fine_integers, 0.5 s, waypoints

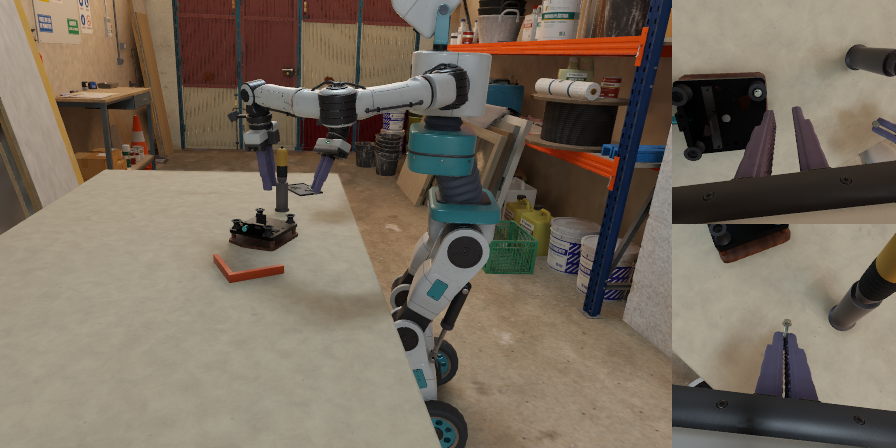R 416 46 84, 27 43 -86, 71 -69 -12, 4. L 519 210 133, -10 -14 -98, -13 -98 16, 22. Base. Camera 131 1553 491, 13 -94 -32, -99 -15 4
41649,4619,8376,-25673,-10323,-6142,378,51911,20998,13306,29784,-2109,-1399,2211,0,0,0

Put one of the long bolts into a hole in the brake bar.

40293,7950,8791,-23975,-13558,-7934,0,45209,15032,13217,24768,-5808,-2155,1911,-4,-1,2
